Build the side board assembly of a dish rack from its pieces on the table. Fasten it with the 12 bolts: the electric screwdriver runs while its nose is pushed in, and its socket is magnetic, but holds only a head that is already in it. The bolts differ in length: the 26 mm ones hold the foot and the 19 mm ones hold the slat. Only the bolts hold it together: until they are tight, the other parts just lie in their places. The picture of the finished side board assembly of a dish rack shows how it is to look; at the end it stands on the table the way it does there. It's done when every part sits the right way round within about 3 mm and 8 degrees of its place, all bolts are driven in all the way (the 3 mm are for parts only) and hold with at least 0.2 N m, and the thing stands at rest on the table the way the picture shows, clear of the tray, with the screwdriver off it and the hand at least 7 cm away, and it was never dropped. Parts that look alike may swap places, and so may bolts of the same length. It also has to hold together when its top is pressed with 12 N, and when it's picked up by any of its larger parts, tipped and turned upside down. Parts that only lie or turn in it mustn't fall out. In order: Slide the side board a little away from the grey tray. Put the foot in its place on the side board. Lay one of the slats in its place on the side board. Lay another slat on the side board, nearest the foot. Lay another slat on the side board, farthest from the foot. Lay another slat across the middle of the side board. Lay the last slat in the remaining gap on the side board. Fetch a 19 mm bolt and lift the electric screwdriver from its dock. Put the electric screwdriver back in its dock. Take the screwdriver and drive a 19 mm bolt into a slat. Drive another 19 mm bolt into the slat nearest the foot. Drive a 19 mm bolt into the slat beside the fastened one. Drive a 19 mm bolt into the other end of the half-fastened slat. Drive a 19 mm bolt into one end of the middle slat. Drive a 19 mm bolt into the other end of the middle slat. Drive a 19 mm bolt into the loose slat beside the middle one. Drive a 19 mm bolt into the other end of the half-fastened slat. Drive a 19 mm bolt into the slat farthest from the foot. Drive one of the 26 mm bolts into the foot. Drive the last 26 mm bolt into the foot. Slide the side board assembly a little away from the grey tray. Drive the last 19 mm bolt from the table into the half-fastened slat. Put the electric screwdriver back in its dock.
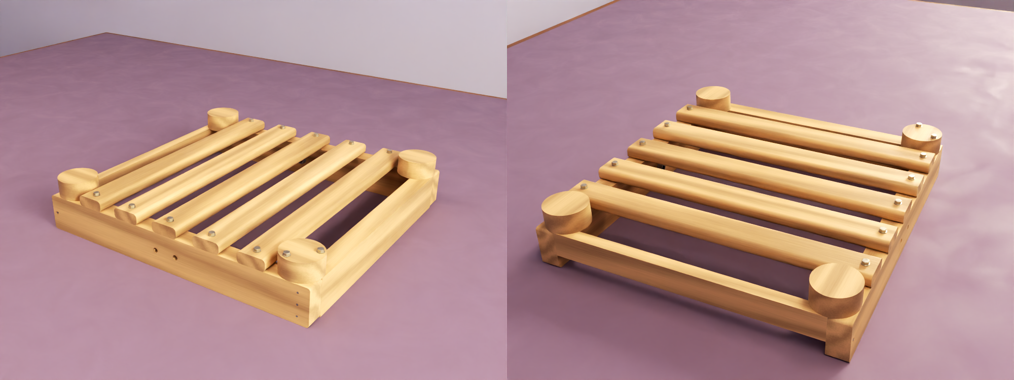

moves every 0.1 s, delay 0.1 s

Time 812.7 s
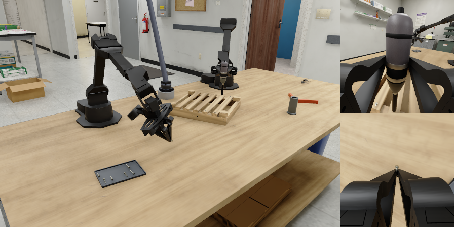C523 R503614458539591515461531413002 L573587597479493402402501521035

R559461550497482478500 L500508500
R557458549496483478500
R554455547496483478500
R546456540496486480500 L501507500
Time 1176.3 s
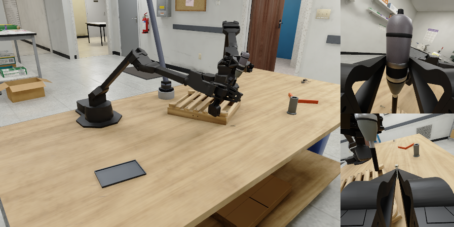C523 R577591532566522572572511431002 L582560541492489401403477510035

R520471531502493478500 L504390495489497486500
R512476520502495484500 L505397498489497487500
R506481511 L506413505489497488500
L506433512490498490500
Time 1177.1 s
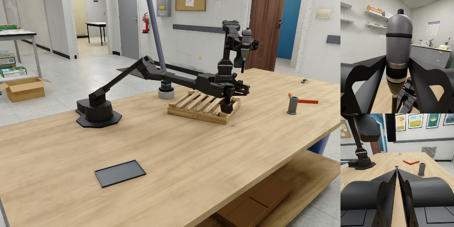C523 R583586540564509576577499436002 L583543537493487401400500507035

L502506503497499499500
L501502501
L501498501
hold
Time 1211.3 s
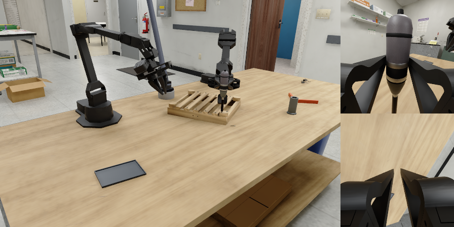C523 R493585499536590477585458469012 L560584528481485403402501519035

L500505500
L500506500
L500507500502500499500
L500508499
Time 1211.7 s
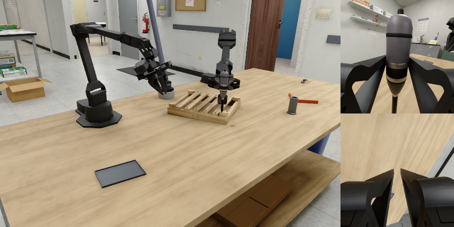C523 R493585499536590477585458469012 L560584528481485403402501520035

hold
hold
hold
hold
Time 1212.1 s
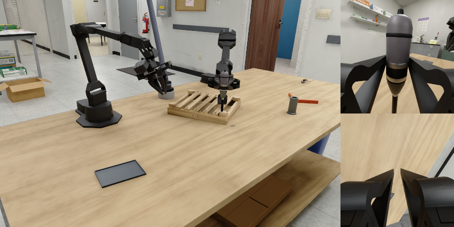C523 R493585499536590477585458469012 L560584528481485403402501520035

hold
L500507500
hold
hold
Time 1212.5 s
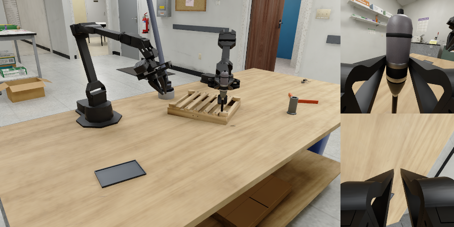C523 R493585499536590477585458469012 L560585528481486403402501520035

L500508499
hold
hold
L501507500
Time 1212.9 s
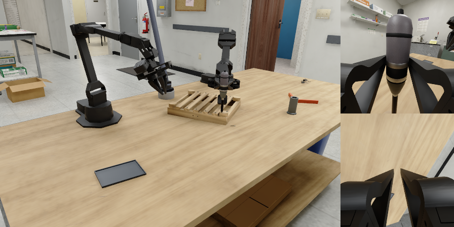C523 R493585499536590477585458469012 L560585528481486403402501520035

hold
hold
L501507500
hold
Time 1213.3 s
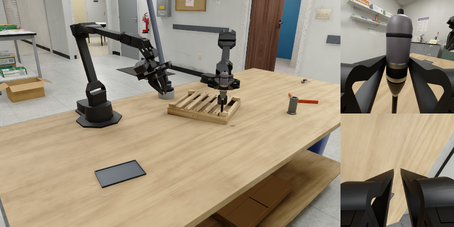C523 R493585499536590477585458469012 L560585528480486403402501520035

hold
L501508500
hold
L500508500
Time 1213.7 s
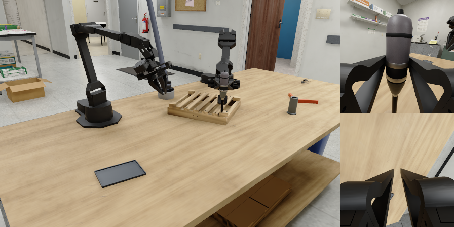C523 R493585499536590477585458469012 L560585528480486403402501520035

hold
hold
hold
hold
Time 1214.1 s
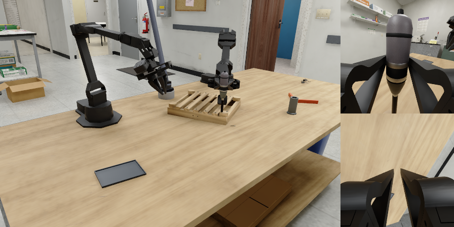C523 R493585499536590477585458469012 L560585528480486403402501520035

hold
L500508500
hold
hold
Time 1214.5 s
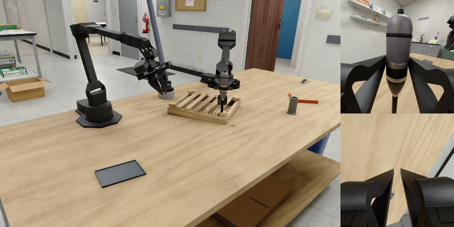C523 R493585499536590477585458469012 L560585528480486403402501520035

hold
hold
hold
hold
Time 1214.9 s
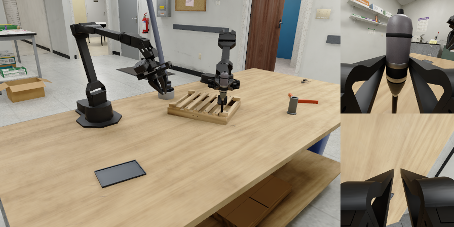C523 R493585499536590477585458469012 L560585528480486403402501520035

hold
hold
hold
L500507500
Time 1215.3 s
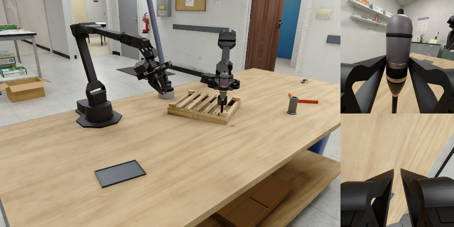C523 R493585499536590477585458469012 L560585528480486403402501520035

hold
hold
L500508500
L500508500502500499500
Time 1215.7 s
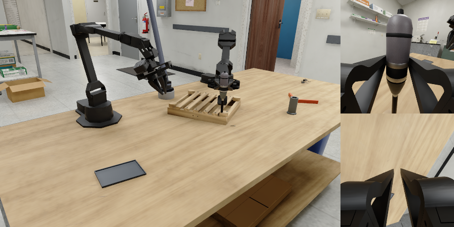C523 R493585499536590477585458469012 L560586528480486403402501520035

hold
L500509500
hold
hold
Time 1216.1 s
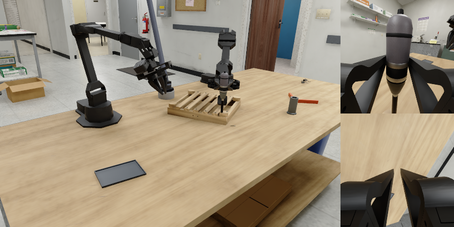C523 R493585499536590477585458469012 L560586528480486403402501520035

hold
L500509501
hold
hold
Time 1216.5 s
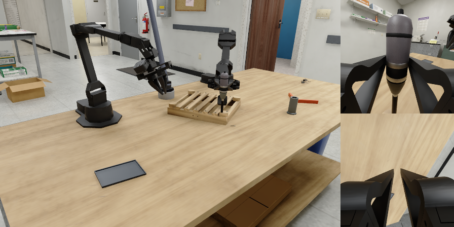C523 R493585499536590477585458469012 L560586528480486403402501520035

hold
hold
hold
hold
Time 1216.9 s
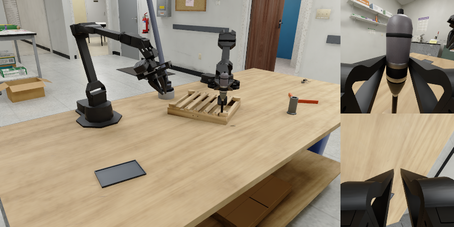C523 R493585499536590477585458469012 L560586528480486403402501520035

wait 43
L499498499500500500500
L499487498497500501500
L500483497497499502500
L503483496498499504500
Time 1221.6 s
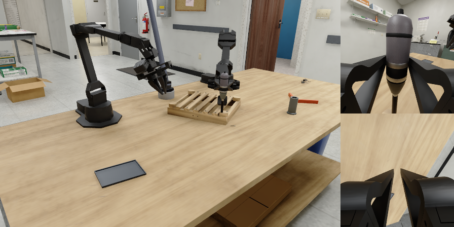C523 R493585499536590477585458469012 L560586528481486403402501520035

L508485495499498508500
L513486494501498513500
L519487493502498518500
L522488493502498521500
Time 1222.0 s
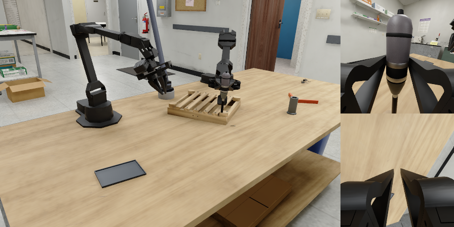C523 R493585499536590477585458469012 L562586527483486402402493518035

L523488492502499523500
L522488492502499523500
L519473495499500521500
L514454498496500517500
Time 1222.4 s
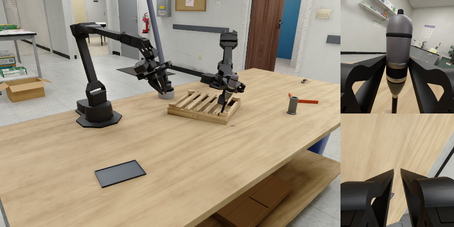C523 R493585499536590477585458469012 L570587525488488401406470515035

L509444500493501512500
L505437501492501508500
L502434501
L501435502
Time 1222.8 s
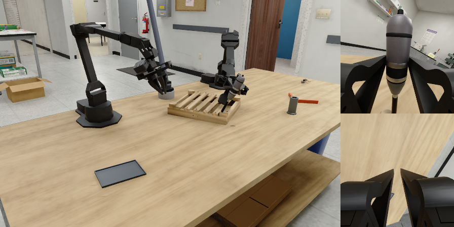C523 R493585499536590477585458469012 L573587525489490401410459514035

L502440502
L502445502491499502500
hold
hold
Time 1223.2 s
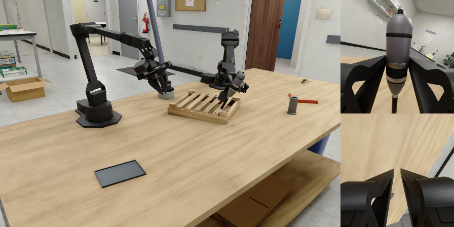C523 R493585499536590477585458469012 L573584524489490401410458514035

hold
hold
hold
hold
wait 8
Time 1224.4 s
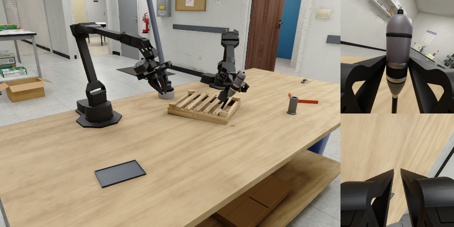C523 R493585499536590477585458469012 L573584524489490401410458514035

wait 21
L501450504
hold
hold
hold
hold
hold
hold
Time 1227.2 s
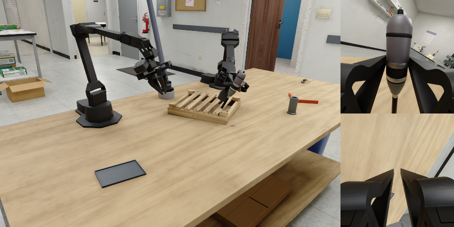C523 R493585499536590477585458469012 L573583524489490401410458514035

hold
hold
hold
hold
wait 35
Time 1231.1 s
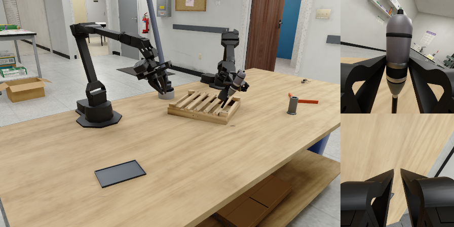C523 R493585499536590477585458469012 L573583524489490401410458514035

hold
hold
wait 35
R500492499499500498504
R504495503500500499500 L502454505
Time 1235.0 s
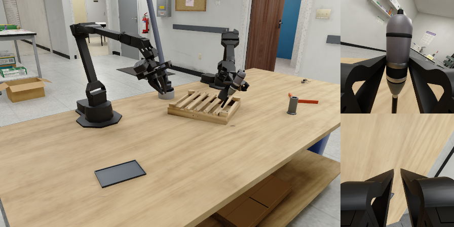C523 R493585499536590477585458469013 L573582524489489401410458514035

R508499508502500499500 L503453507491500500500
R517504518505500500500 L505451511491499499500
R527509529508500500503 L508447515490499499500
R536512541511500500500 L511443519490498498500
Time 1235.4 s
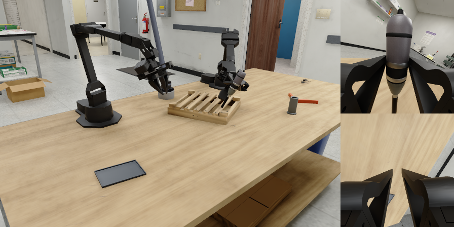C523 R495586502536591480585459467019 L573582525489490401410459514035

R541514550513499501504 L513441522489498497500
R545515555513499502500 L515441525489498496500
R547515557513500503503 L516440529489497495500
R548516559513500504500 L518439533489497495500
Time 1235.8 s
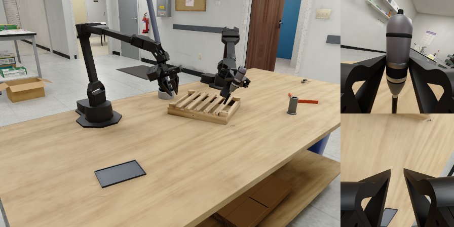C523 R507592516533594492586466461026 L576578530490488401408463514035

R548517561513500505504 L519437537489496493500
R547518562512500506500 L523437542489495493500
R545517562512500507503 L527437546490494491500
R544517562511500508500 L531438551490493490500
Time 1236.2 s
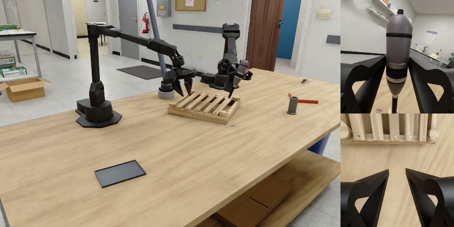C523 R521599534527596505587478456033 L581571539493486401405472511035

R543516563511500508503 L535439555490492489500
R541517560510500508500 L537443558491492488500
R538517555509499508500 L539448559492491487500
R532518545507499506500 L539455556494490487500
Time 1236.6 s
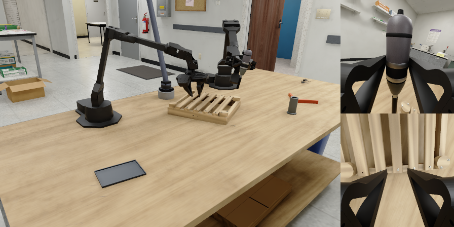C523 R533606553517597516588492454036 L591562554498484401401485504035

R525518533505499504500 L537462552496490487500
R516517521 L531470544497492490500
R509514511 L524474535497493492500
R505508505501500499500 L516477525
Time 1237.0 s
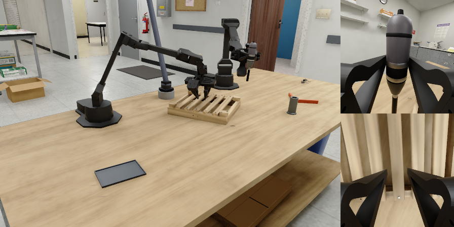C523 R540614562510597521589500455036 L601557568506485401400497495035

R504502503
hold
hold
hold
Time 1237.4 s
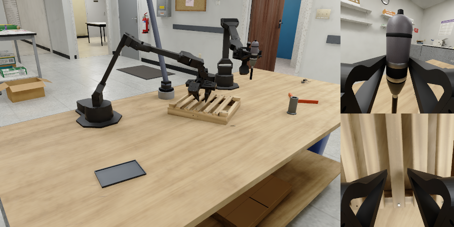C523 R540616563511597522589500454036 L604557571508486401400500492035

hold
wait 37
R502497502
R501502502
R501507502
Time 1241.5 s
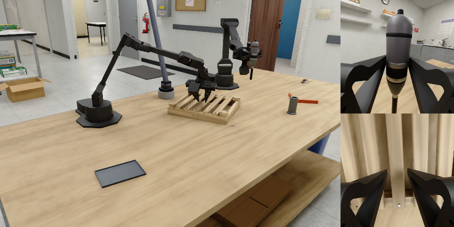C523 R541616563511597522589500454036 L604557571508486401400500492035

R501512502500499499500
R501512502
R500508502
hold
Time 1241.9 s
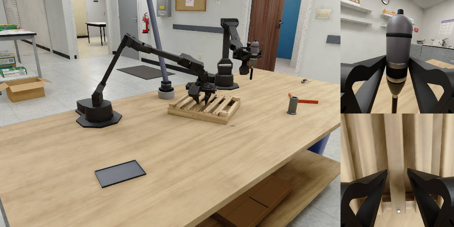C523 R540621563511597521589500455036 L604557571508486401400500492035

hold
R501498502501500499485
hold
hold
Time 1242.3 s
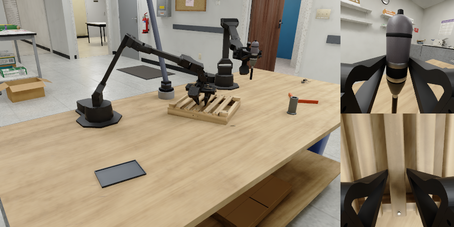C523 R540621563511597522589500455029 L604557571508486401400500492035

hold
hold
hold
R501497502500500499490
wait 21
R502496503
R504495505500500498500
R506494508
R507494511
R509494516
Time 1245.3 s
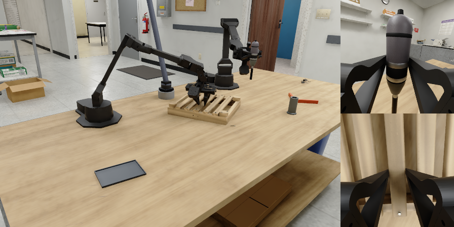C523 R540621563511597521589500455028 L604557571508486401400500492035

R511494521
R512494525
R513493529
R513493532
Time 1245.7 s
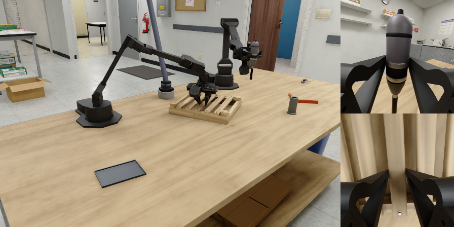C523 R543621565510597520589500454029 L604557571508486401400500492035

R513492535
R512492536
R509491531
R508491525
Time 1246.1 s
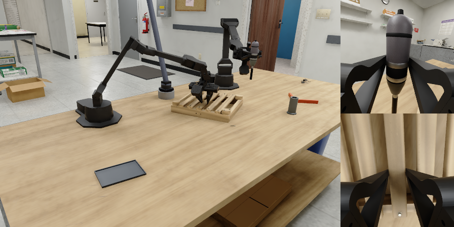C523 R546622572511597520588500453028 L604557571508486401400500492035

R506491521
R505491517
hold
hold
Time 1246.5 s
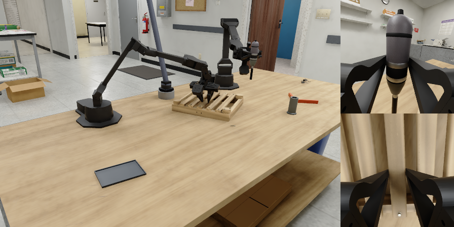C523 R546622574511597520588500453028 L604557571508486401400500492035

hold
hold
hold
hold
L500478506
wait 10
R503491510501498498515
R503488505501499497508
R503487502500500497500
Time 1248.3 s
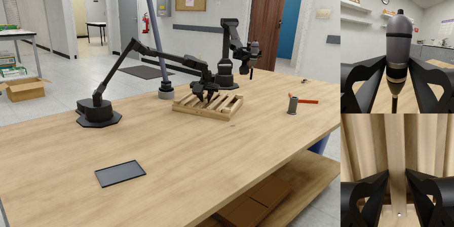C523 R546621575511597520589500454036 L604557571508486401400500492035

R503487498
hold
hold
hold
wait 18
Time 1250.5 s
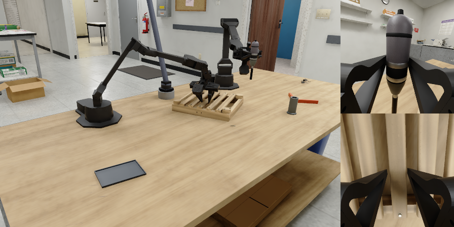C523 R546622575510597520589500454036 L604557571508486401400500492035

hold
hold
hold
hold
hold
hold
hold
hold
hold
hold
hold
hold
hold
hold
hold
hold
hold
hold
hold
hold
hold
hold
hold
hold
hold
hold
hold
R503486499
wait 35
R504477499501500495500
R505464499501500494503
R506453498501501493500
R507442496501502493487
R512442489501507494500
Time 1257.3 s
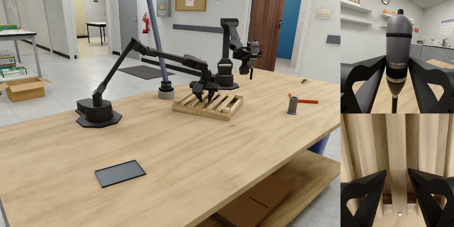C523 R546619574510597520589500454039 L604557572508486401400500492035

R517450478500514496482
R524454465500521496500
R530455454500528496495
R532459448500531496500
